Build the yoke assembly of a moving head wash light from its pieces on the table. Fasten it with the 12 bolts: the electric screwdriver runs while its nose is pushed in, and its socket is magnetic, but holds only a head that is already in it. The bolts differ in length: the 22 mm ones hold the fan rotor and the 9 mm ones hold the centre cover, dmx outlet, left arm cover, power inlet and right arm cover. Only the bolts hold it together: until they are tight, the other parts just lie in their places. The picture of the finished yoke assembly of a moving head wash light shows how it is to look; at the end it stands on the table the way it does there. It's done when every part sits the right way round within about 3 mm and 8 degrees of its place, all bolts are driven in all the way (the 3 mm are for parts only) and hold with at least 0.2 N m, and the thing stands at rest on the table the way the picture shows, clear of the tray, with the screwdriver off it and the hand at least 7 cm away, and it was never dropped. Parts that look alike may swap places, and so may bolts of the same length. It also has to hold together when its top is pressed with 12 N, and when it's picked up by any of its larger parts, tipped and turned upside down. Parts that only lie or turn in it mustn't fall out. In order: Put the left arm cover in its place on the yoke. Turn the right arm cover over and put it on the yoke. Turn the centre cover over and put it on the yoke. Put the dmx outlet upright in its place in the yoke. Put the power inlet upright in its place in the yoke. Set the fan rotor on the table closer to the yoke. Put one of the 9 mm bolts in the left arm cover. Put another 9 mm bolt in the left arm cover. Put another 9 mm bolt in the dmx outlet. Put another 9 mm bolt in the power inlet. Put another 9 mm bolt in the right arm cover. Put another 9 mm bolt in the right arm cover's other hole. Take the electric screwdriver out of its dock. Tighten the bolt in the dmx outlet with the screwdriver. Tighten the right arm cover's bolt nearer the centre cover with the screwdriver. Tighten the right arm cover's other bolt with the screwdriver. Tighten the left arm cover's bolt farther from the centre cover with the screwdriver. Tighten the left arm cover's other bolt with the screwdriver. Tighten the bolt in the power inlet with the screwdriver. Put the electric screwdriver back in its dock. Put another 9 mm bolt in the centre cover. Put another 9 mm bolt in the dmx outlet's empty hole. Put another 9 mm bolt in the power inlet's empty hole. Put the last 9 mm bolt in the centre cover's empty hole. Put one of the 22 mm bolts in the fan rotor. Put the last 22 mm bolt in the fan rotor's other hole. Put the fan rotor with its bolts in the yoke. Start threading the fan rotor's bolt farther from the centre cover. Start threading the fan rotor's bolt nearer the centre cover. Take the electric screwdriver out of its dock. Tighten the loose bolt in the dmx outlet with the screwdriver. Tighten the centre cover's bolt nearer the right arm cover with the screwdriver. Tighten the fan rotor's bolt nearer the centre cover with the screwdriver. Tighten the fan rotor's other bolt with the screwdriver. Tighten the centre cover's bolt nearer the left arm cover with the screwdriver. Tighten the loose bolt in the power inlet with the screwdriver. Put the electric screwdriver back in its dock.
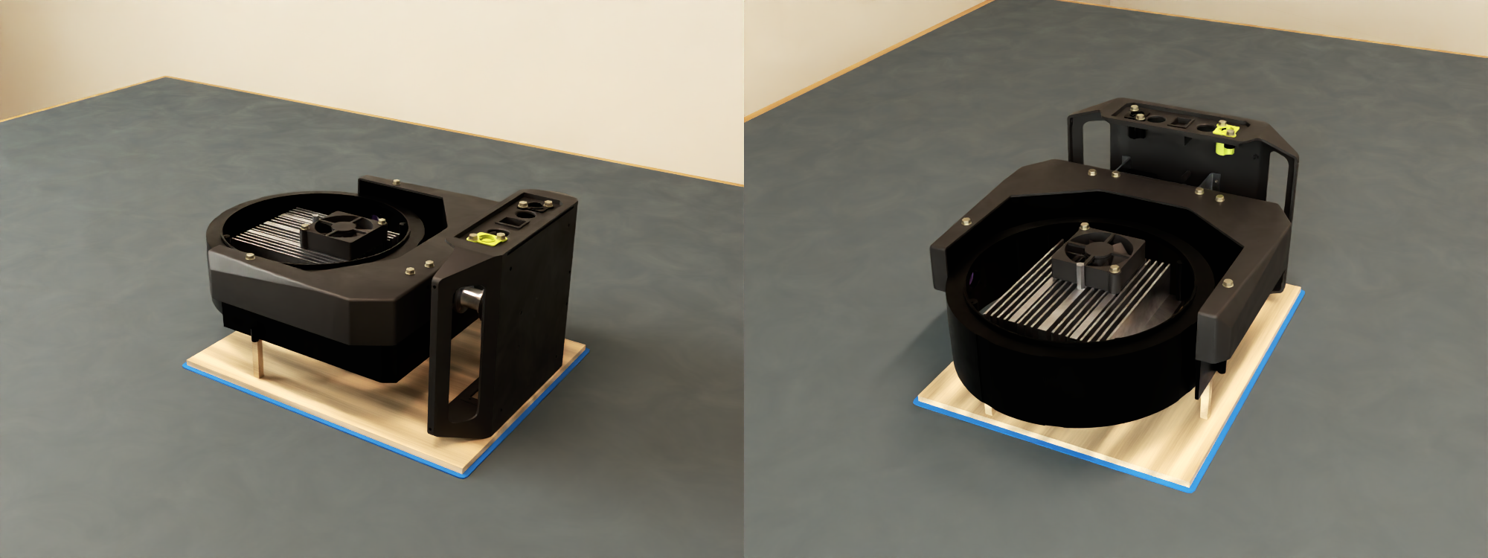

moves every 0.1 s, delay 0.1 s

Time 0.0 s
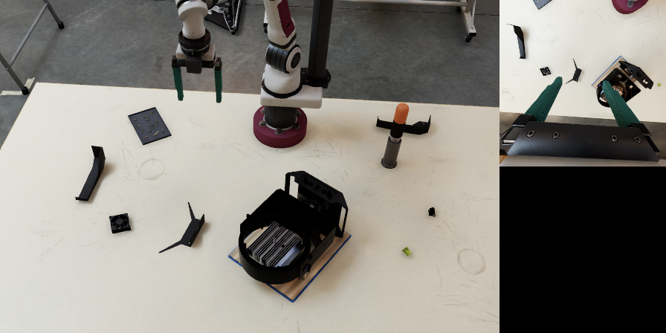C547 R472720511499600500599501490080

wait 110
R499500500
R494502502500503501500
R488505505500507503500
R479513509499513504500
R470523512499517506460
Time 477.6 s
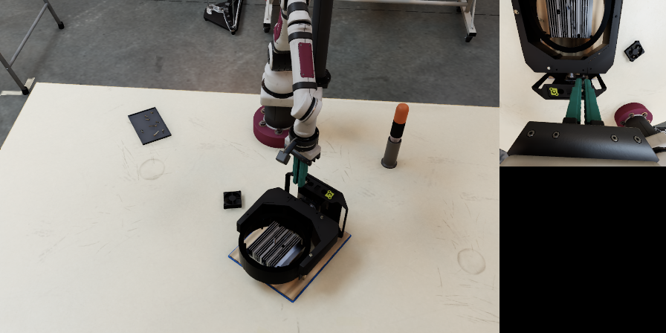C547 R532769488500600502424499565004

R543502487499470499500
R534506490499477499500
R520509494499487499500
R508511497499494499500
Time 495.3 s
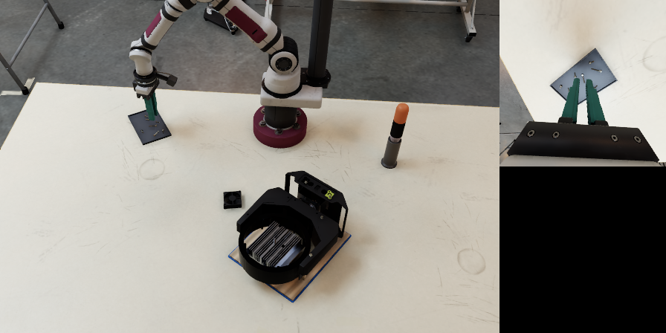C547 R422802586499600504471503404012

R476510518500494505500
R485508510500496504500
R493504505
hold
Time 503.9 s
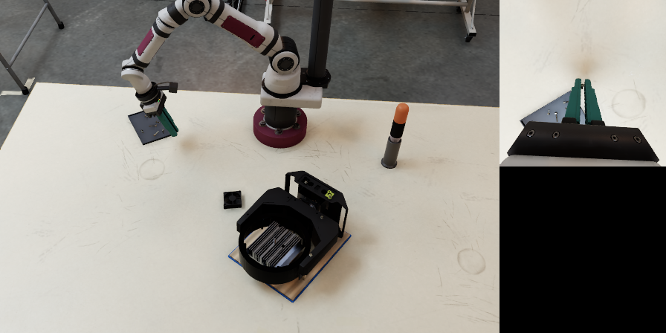C547 R444803565541591497484504401006

R538500459497497479500
R538501459496497480500
R538501459496497480500
R537500459496497480500
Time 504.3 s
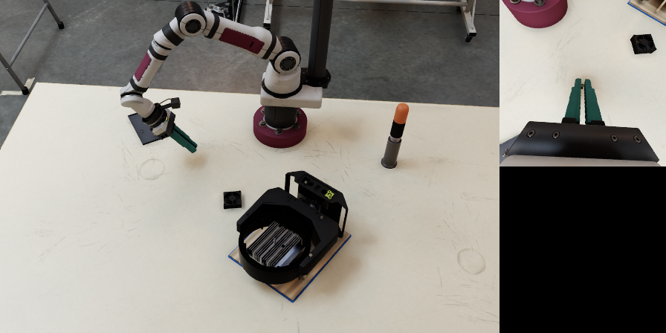C547 R460803548565576497491505401006

R537500459497497480500
R538500460497497480500
R538499461497498480500
R538497461497498480500
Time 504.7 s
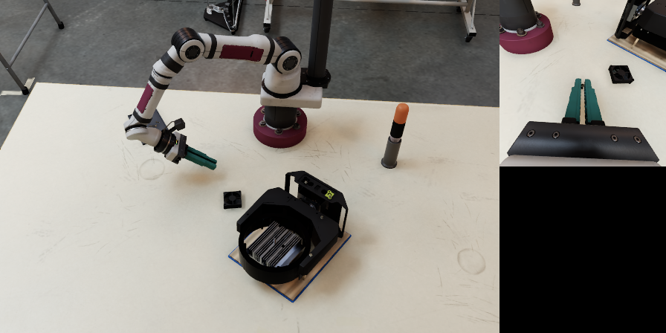C547 R475803531584554500498503400006

R537496461497498480500
R531497466497498483500
R524500473498499486500
R515505483499500491500
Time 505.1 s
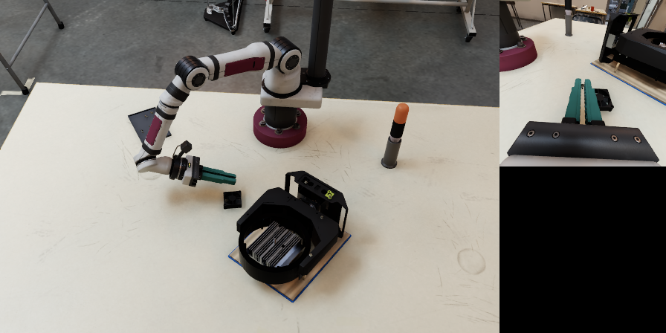C547 R488802518594533502502501400006

R506510493
R502509499
R500504500
hold
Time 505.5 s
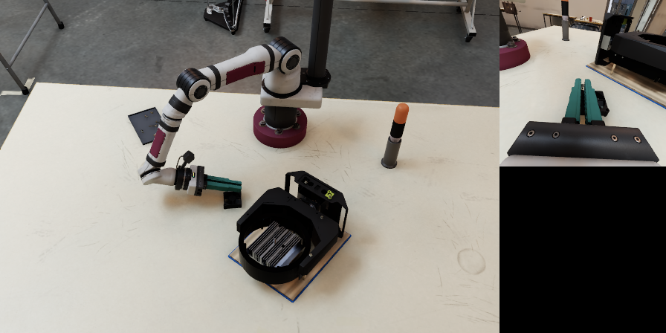C547 R492805513597525502502500400006

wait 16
R500501500
R500502500
R500503500
hold
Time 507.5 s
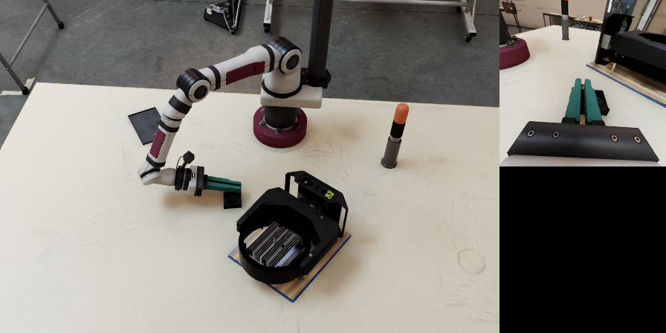C547 R492806513597525502502500400006

R499502500
hold
R500502500
hold
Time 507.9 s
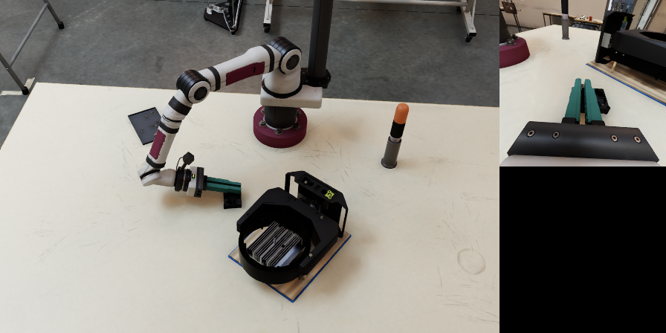C547 R492806513597525502502500400006

R500502500
R500502500
R500502500
hold
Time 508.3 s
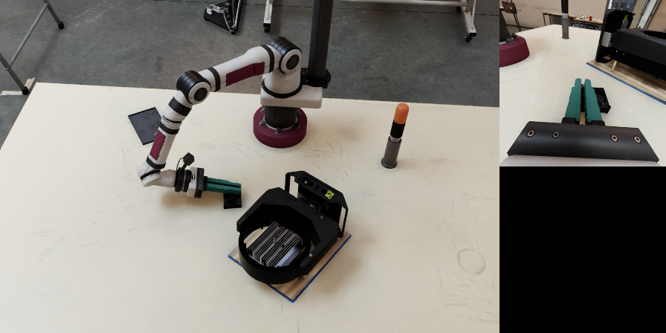C547 R492807513597525502502500400006

R500501500
hold
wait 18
R500500500500500500515
R500500500500500500506
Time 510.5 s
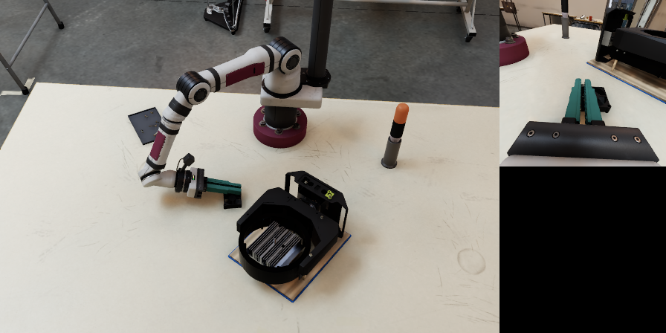C547 R492808513597525502502500400006

hold
hold
hold
hold
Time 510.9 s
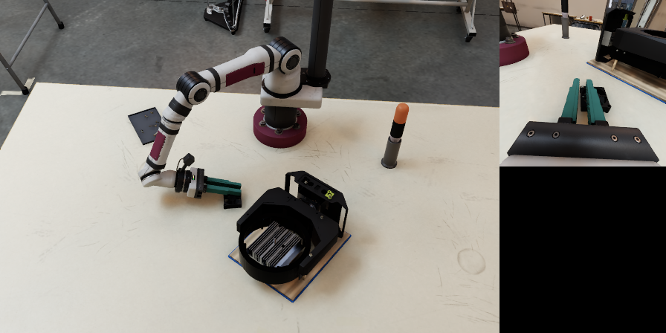C547 R492808513597525502502500400012

hold
R500495500
R500489500
R501489501495494503500
R504492502487485507500
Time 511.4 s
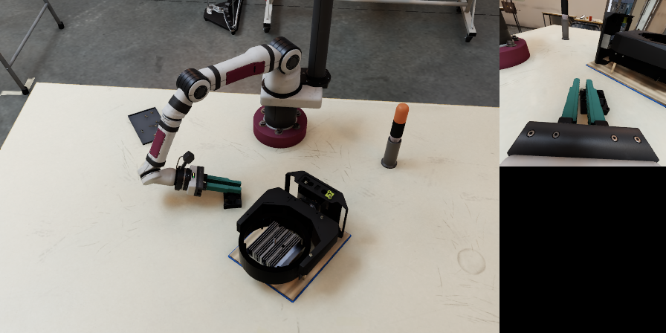C547 R492805513597526503503499400012

R506496503481479509500
R505498504479475510500
R504499504479474510500
R503500504479473509500
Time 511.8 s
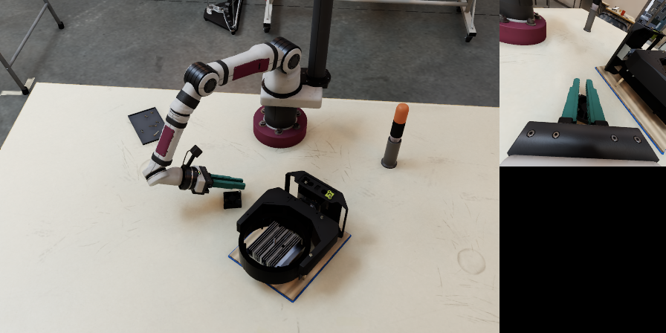C547 R495803515588542523535475410012

R502500503479472508500
R501499502479472508500
R500499502479471508500
R499500501479471507500
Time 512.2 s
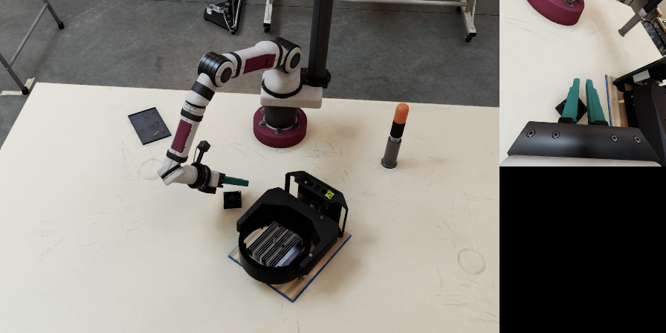C547 R496802516569562538570457443012

R499500500479471506500
R499500499479471506500
R498500498479471507500
R498500497480471507500
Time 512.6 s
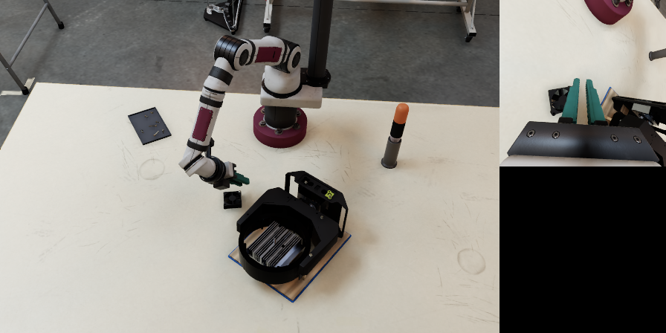C547 R496802517545580540589454493012

R498500497480470507500
R499500497480470506500
R499500496480471506500
R499500496480471507500
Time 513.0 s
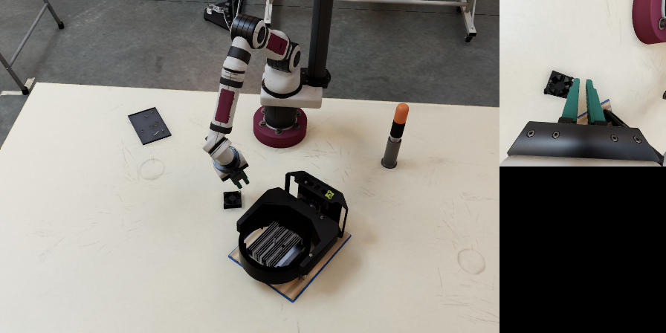C547 R496802516521594528584468544012

R499500496480471507500
R499500495482472507500
R498500495486477507500
R499501497490484505500
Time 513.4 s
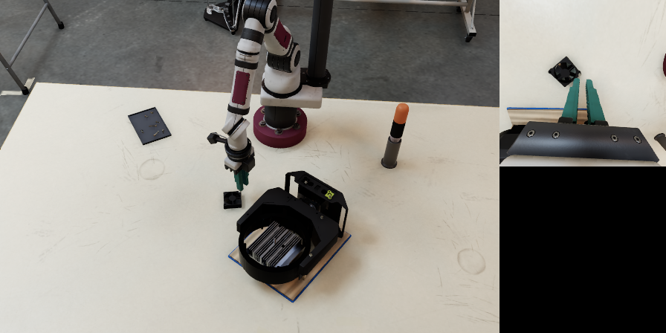C547 R496803515504600506559492580012

R500502498494491502500
R500501499498497501500
hold
R500500500500500500500
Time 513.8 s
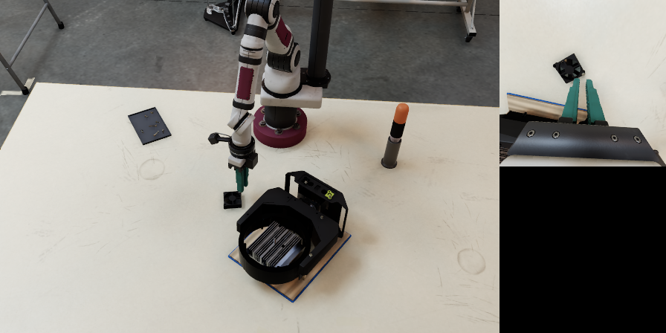C547 R495803515500600499550501587012

hold
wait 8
R499501501
R497505502
R495508503
